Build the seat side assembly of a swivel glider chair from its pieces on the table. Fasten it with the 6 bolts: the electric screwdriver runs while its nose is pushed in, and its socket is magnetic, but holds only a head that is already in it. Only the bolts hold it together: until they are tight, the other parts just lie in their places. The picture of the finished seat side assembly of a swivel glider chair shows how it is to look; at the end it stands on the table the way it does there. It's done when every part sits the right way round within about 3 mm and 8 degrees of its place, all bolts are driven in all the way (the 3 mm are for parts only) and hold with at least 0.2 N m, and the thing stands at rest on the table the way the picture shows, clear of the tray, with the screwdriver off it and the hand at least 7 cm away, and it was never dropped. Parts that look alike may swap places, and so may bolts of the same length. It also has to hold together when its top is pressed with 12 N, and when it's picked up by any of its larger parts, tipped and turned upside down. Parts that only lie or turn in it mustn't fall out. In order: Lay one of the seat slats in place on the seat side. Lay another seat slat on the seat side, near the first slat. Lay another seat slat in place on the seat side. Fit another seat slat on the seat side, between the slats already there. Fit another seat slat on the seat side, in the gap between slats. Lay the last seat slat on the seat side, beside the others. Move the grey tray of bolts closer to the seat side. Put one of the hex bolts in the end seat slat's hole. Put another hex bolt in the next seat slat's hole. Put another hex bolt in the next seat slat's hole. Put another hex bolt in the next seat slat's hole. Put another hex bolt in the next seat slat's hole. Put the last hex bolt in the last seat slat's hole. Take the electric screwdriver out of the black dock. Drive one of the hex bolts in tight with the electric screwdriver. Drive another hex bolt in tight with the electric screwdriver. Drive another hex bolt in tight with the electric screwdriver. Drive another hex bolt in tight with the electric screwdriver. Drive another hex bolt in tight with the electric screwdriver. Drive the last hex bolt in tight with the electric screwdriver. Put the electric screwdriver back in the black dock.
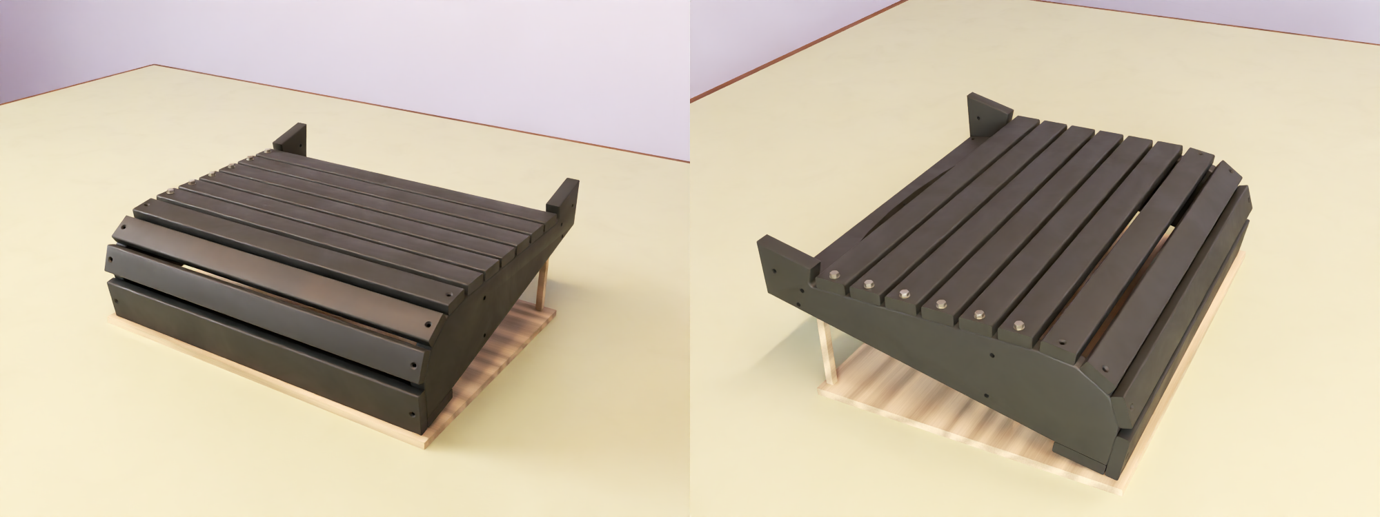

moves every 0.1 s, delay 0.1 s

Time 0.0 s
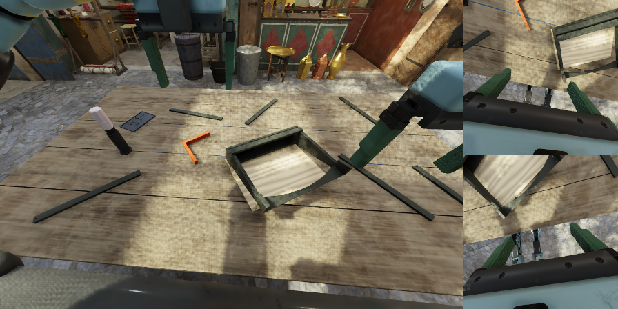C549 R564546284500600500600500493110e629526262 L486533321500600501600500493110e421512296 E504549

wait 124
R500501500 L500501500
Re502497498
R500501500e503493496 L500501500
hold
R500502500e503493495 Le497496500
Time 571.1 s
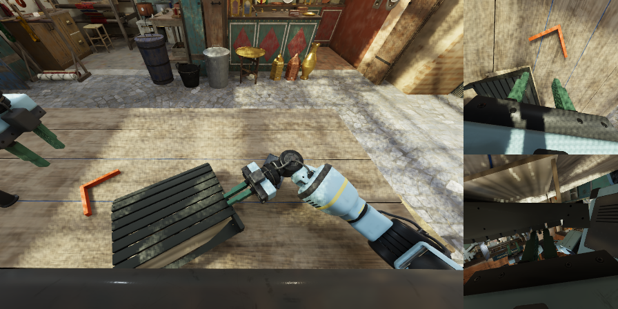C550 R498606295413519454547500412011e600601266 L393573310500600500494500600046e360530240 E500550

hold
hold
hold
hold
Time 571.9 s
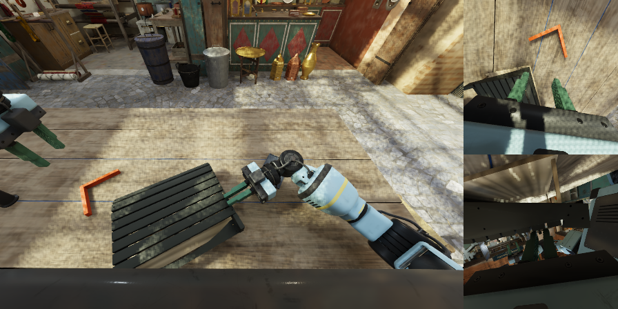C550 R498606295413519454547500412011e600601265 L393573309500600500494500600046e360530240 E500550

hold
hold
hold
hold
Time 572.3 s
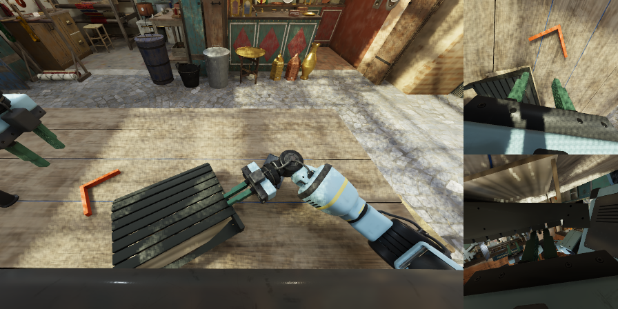C550 R498606295413519454547500412011e600601266 L393573309500600500494500600046e360530240 E500550

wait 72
R501499501
R503497502
R506494503498501497500
R509492504495502494517
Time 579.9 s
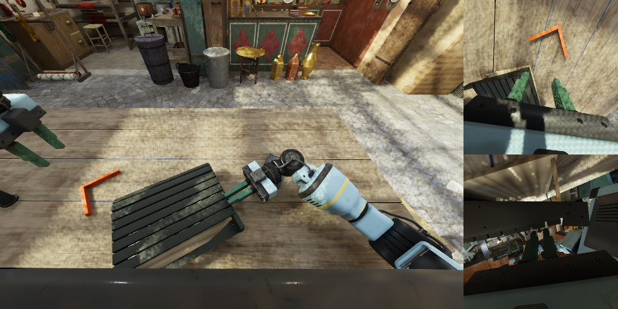C550 R499605296413519454547500412011e600600266 L393573309500600500494500600046e360530240 E500550

R511491506489504488500
R513492507483506481500
R513494507479508476500
R514496507477511474500
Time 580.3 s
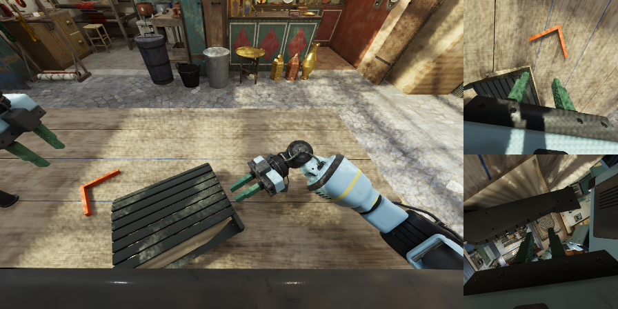C550 R504602298415529456537473411028e605595269 L393573310500600500494500600046e360530240 E500550

R514498507476513472500
R514499508476515472500
R515501510477517472500
R516504513477519472500
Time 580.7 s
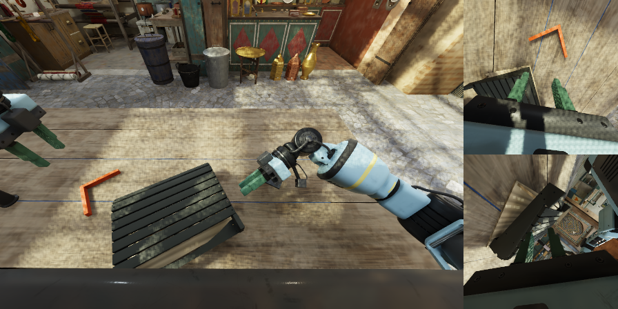C550 R510601301422547459501435424028e611584274 L393573309500600500494500600046e360530240 E500550

R516507514478521473500
R516509514480523474500
R516509514481524475500
R516509514482525475500
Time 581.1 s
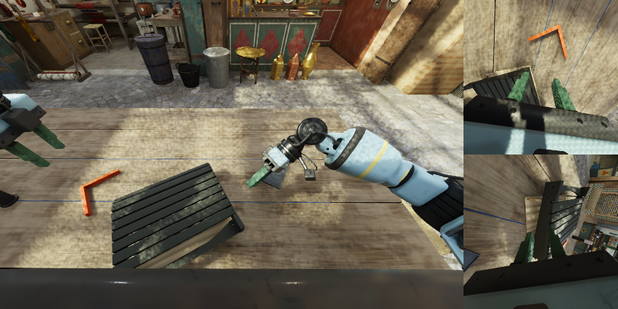C550 R517604307432564465452425454028e613575277 L393573309500600500494500600046e360530240 E500550

R516509515483526475500
R516509515484528476500
R516509515485529477500
R516509515487530477500
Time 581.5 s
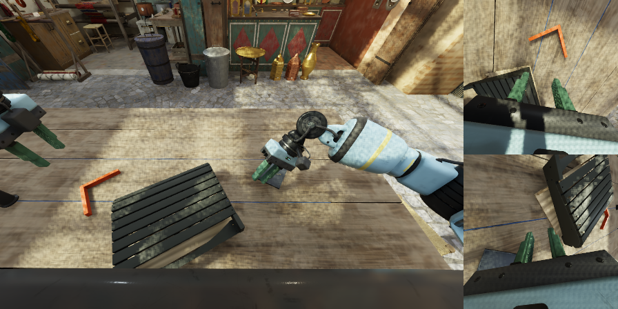C550 R524608314445579471418443498028e614567281 L393573309500600500494500600046e360530240 E500550

R516508515488531478500e498483507
R517508515490533479500
R517508515491534480500
R517509514493534481500
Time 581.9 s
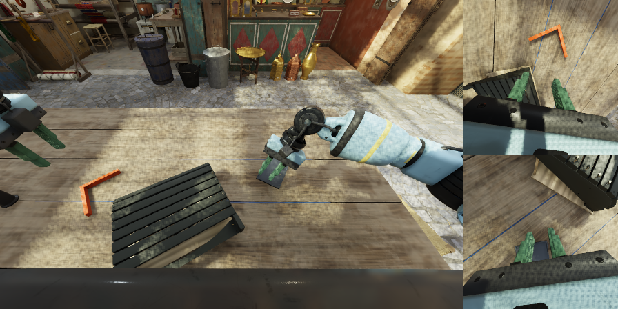C550 R531612320461590479415474546028e613561283 L393573310500600500494500600046e360530240 E500550

R517508515494535481500
R517507516496535482500
R517508516498536483500
R517508515499537484500
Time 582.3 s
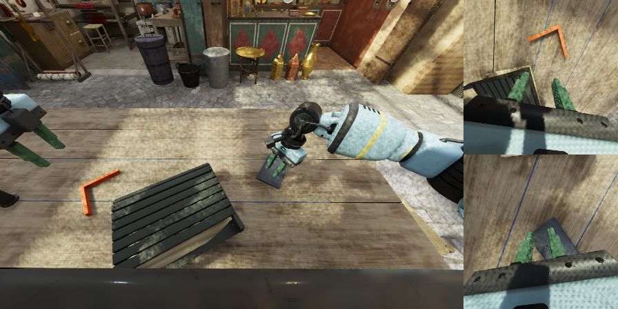C550 R538615327478597488446498584028e611557286 L393573310500600500494500600046e360530240 E500550

R516508514501536486500
R516509514502534487500e494494505
R513512512503528489500
R509517509503521492500
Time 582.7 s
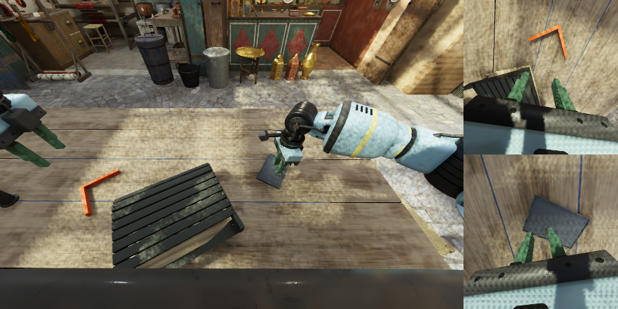C550 R545619333495600497495503600028e609555287 L393573310500600500494500600046e360530240 E500550

R505521505502513496500
R502523502501506498500
R501519500
R500512500
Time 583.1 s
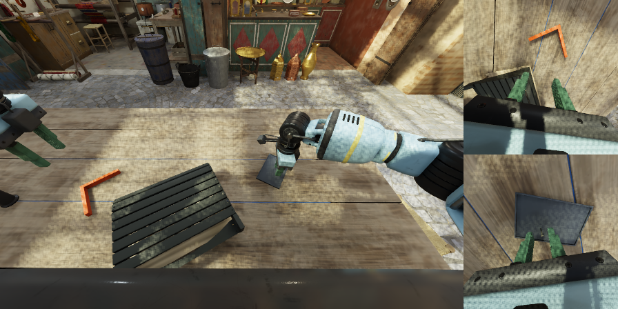C550 R547628335500600500512500599028e607558288 L393573310500600500494500600046e360530240 E500550

R500506500
hold
hold
hold
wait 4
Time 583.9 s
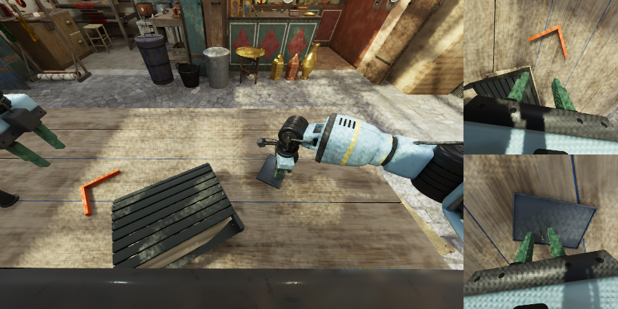C550 R547630335500600500512500599028e606559288 L393573310500600500494500600046e360530240 E500550

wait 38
R500500500500500500487
R502501500
R505502500500501500500
R506503499500502500500
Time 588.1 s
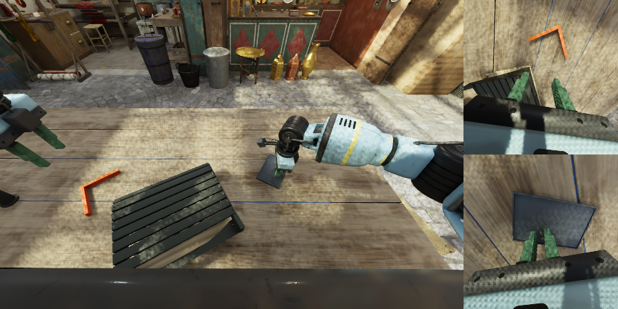C550 R548630335500600500512500599015e607559288 L393573310500600500494500600046e360530240 E500550

R506503499500502500500
R504503500
hold
hold
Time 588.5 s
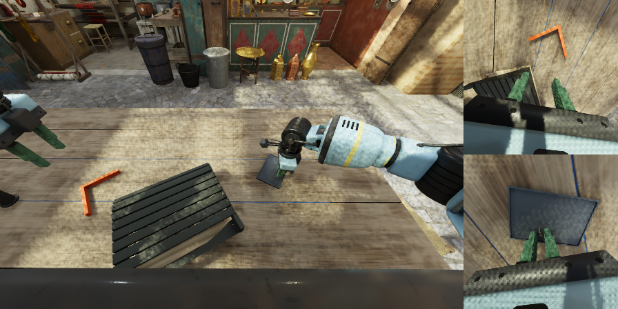C550 R550631335500600500514500599015e608560287 L393573310500600500494500600046e360530240 E500550

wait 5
R500502499
R500503499
R500504499
R500503500
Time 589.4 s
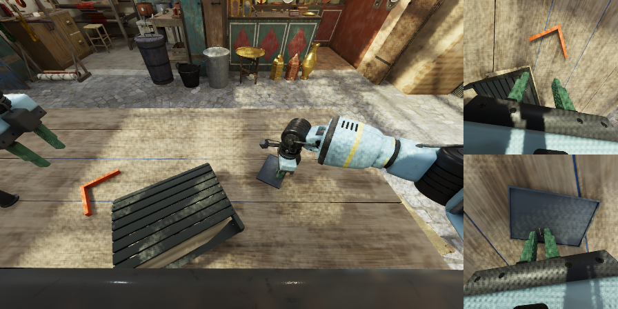C550 R550632335500600500514500599015e608560287 L393573310500600500494500600046e360530240 E500550

R500503500
R500503500
R500503500
R500503500
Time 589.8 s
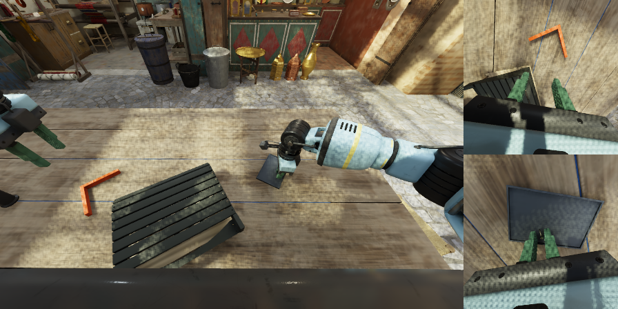C550 R550633335500600500514500599015e608561287 L393573310500600500494500600046e360530240 E500550

R500500500
hold
hold
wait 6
R500499501500500501485
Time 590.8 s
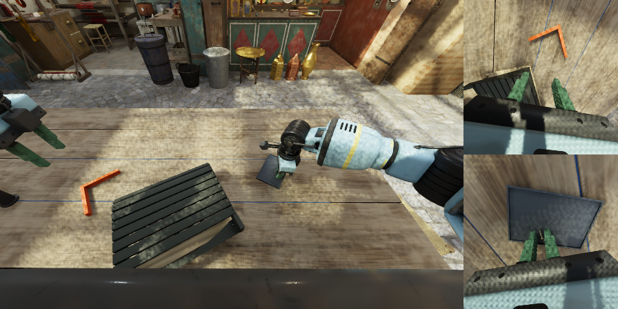C550 R550633334500600500514500599015e608561287 L393573310500600500494500600046e360530240 E500550

hold
R500500500
hold
hold
hold
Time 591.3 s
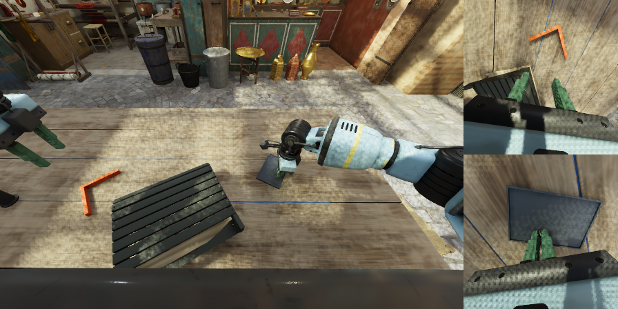C550 R550633335500600500514500599006e608561287 L393573310500600500494500600046e360530240 E500550

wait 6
R498500501
R497500501
R496500502
R496500502
R496500502
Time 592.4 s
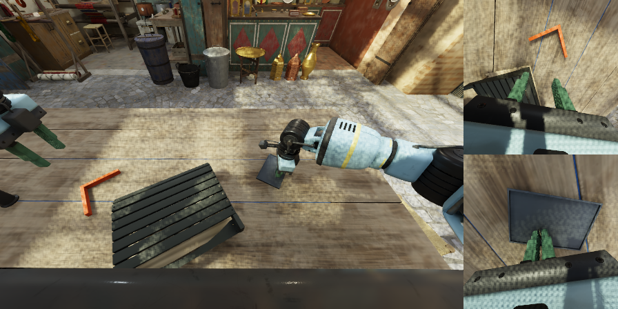C550 R549633335500600500514500599006e607561287 L393573310500600500494500600046e360530240 E500550

R497500502500500500515
R498500501500500500506
hold
hold
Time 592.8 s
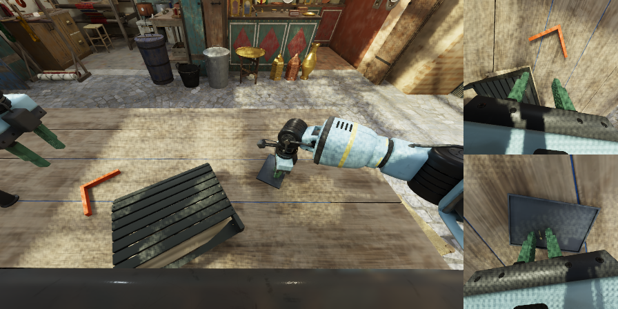C550 R548633336500600500514500599017e606561288 L393573310500600500494500600046e360530240 E500550

hold
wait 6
R502500500
R505500499
R506501499
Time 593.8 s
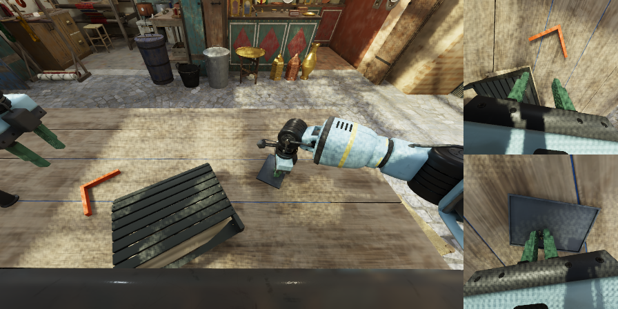C550 R548633336500600500514500599012e606561288 L393573310500600500494500600046e360530240 E500550

R507501499
R506500499
hold
hold
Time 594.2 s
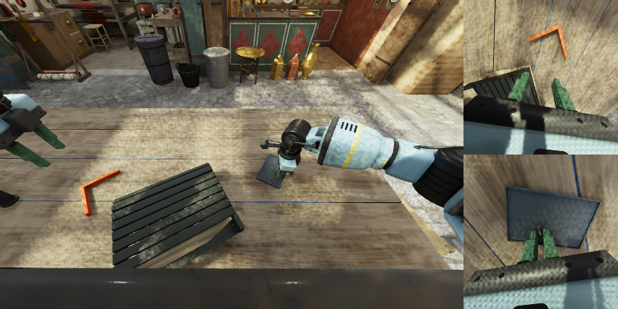C550 R550633335500600500514500599012e608561287 L393573310500600500494500600046e360530240 E500550

R500500500
hold
hold
R500500500500500500488
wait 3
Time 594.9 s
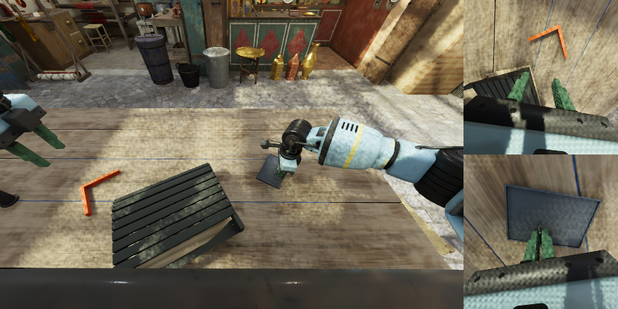C550 R551633335500600500514500599006e608561287 L393573310500600500494500600046e360530240 E500550

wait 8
R500498500
R500495500
R500488500
R500480499
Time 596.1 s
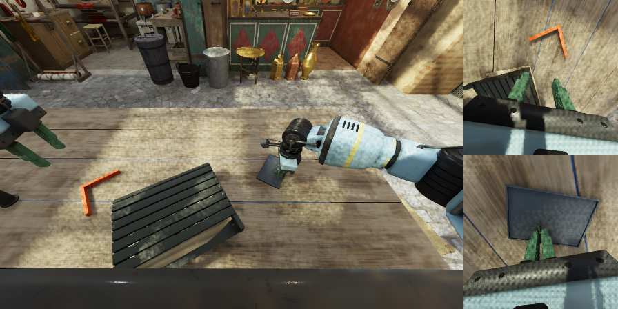C550 R551632335499600500514500599006e608561286 L393573310500600500494500600046e360530240 E500550

R499476498499496500500
R497475496498491502500
R493478492498482505500
R490484487498473508500
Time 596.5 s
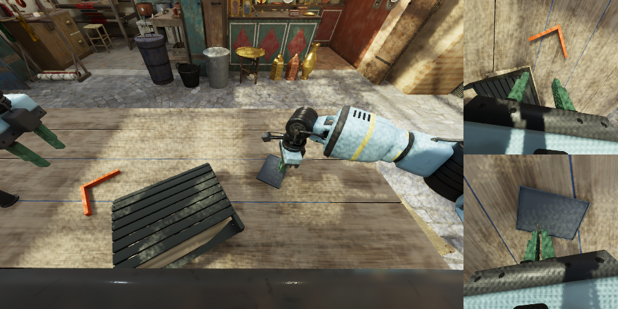C550 R549622334497600498504502600006e610557287 L393573310500600500494500600046e360530240 E500550

R487488484498466510500
R486490483499463511500
R485491482500462513500e507499495
R485491481501461514500
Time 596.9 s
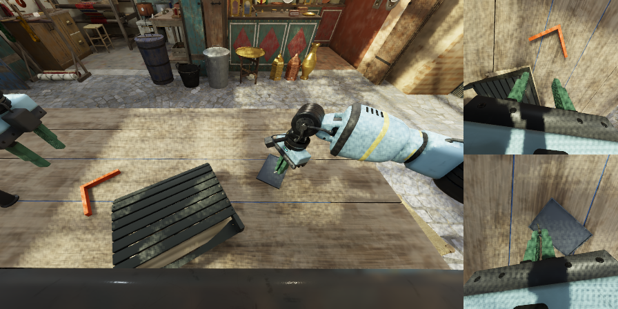C550 R544616327485599492455500589006e613556285 L393573310500600500494500600046e360530240 E500550

R485491481503462515500
R485491481505462515500
R485491482506463516500
R485491482507463517500
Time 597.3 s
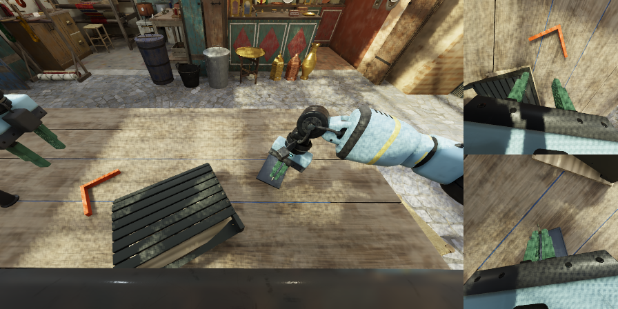C550 R537612319471594484416482551006e616557282 L393573310500600500494500600046e360530240 E500550

R485491482509464518500
R485491482511465518500
R486491481512465519500
R486490481512466520500
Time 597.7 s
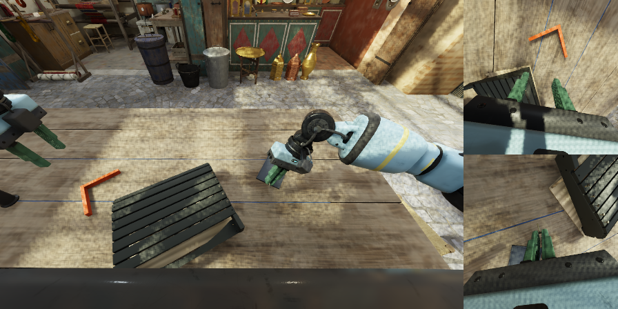C550 R531609311457587477410455498006e618561280 L393573310500600500494500600046e360530240 E500550

R486489482514467520500
R486490483515468520500e504507494
R485490482516469521500
R485489482517470522500
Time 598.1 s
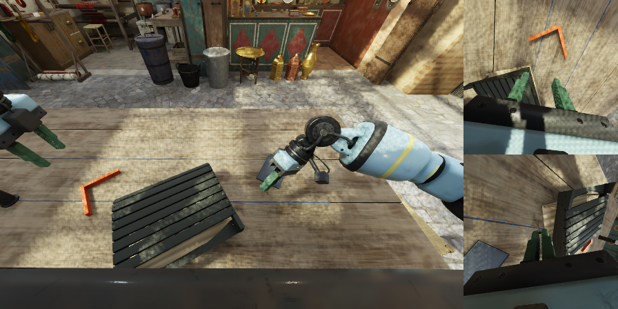C550 R525604303445578470440438449006e619565277 L393573310500600500494500600046e360530240 E500550

R486489482519471523500
R486489482520473524500
R486489482521474524500
R486490482522475524500
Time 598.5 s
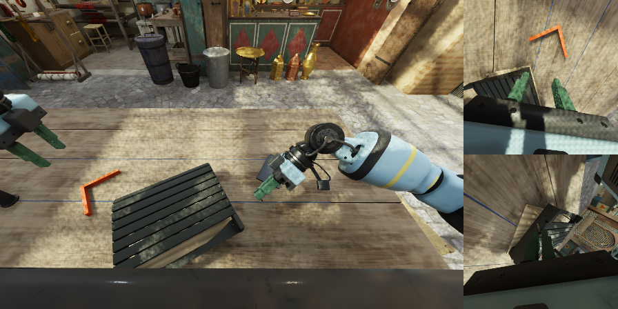C550 R519599295433566465490446417006e620570274 L393573310500600500494500600046e360530240 E500550

R486490482522476524500
R486490482522478524500
R485493483520482522500
R485499485517486518500
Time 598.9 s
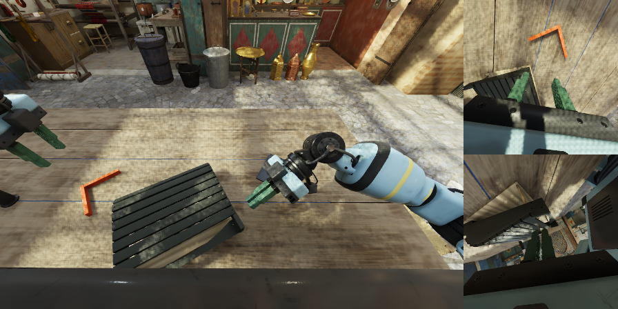C550 R513595288425553461534480408006e619577270 L393573310500600500494500600046e360530240 E500550

R485505488512491512500
R486510491506495507500
R488510493502498503500
R493508496
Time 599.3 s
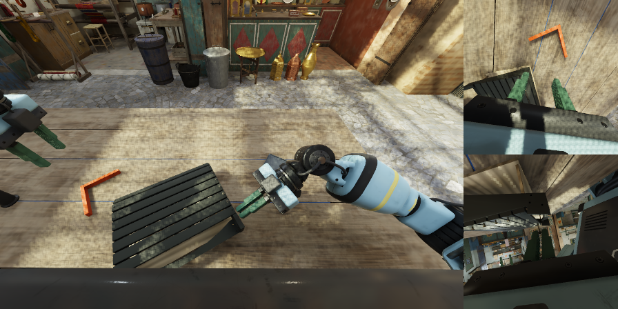C550 R506598283422546459547500412006e616584268 L393573310500600500494500600046e360530240 E500550

R496505498
hold
hold
hold
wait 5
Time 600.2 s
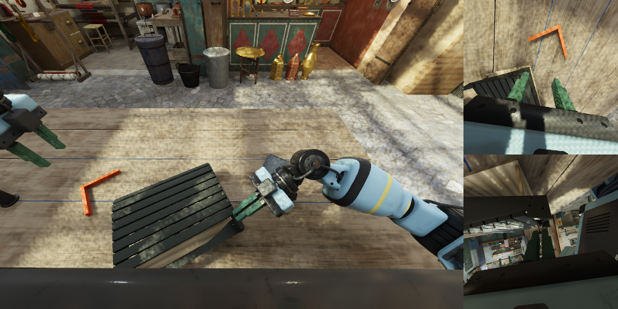C550 R505599282422547459546500411006e615586268 L393573310500600500494500600046e360530240 E500550

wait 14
R498501503
R495501507
R492502512
R490503514
R491505512
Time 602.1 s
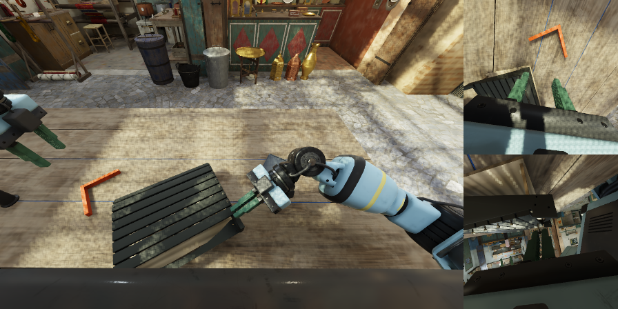C550 R503600285422547459546500411006e613586270 L393573310500600500494500600046e360530240 E500550

R494506508e494499506
R498506504
R500504502
hold
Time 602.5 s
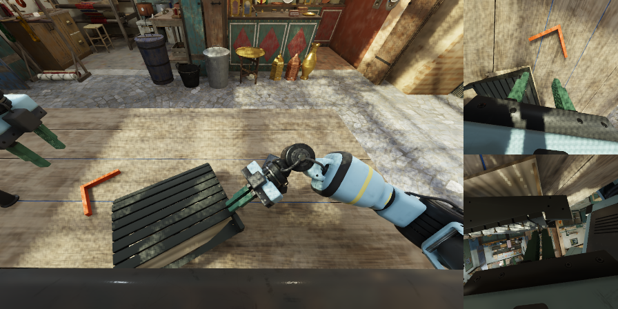C550 R500602288422547459546500411006e610586273 L393573310500600500494500600046e360530240 E500550

hold
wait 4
R500501500
R500503500
R500504500
